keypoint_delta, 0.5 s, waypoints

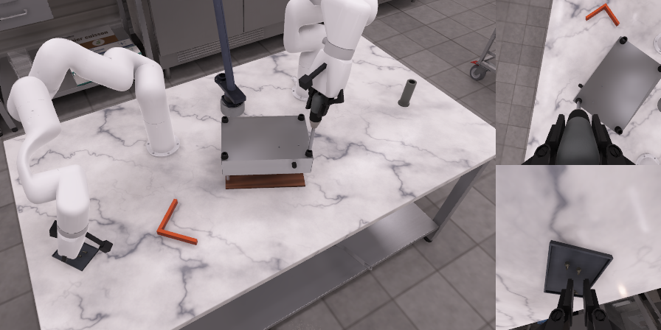R -512 1005 558, -34 94 5, -14 0 -99, 13. L 195 689 833, -23 96 -19, -63 0 78, 36. Camera 1049, 0 75 66, 100 0 0

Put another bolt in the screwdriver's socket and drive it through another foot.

R500514500 L500499500506500492494500508
